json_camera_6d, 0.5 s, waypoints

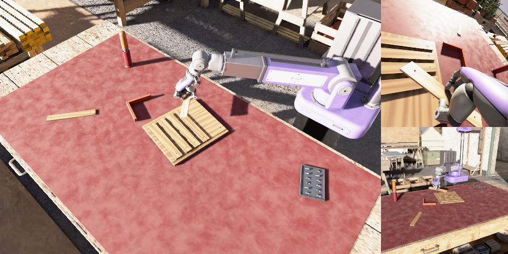R -14 -133 1425, 26 66 71, -96 8 28, 8, tips 17 27 104, 18 68 105, 7 33 77, -9 30 69, -18 31 62. Base. Camera 1092, 0 -63 -77
{"arm": {"position": [-0.014, -0.133, 1.425], "rotation": [-0.124, 0.751, -0.649, -0.957, 0.082, 0.278], "gripper": 0.008, "thumb": [0.017, 0.027, 0.104], "index": [0.018, 0.068, 0.105], "middle": [0.007, 0.033, 0.077], "ring": [-0.009, 0.030, 0.069], "little": [-0.018, 0.031, 0.062]}, "base": [0.000, 0.000, 0.000]}

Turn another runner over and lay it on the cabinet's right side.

{"arm": {"position": [0.033, -0.078, 1.396], "rotation": [0.440, 0.616, -0.653, -0.880, 0.442, -0.175], "gripper": 0.000, "thumb": [0.017, 0.029, 0.104], "index": [0.019, 0.064, 0.103], "middle": [0.007, 0.034, 0.077], "ring": [-0.009, 0.030, 0.068], "little": [-0.016, 0.031, 0.062]}, "base": [0.000, 0.000, 0.000]}
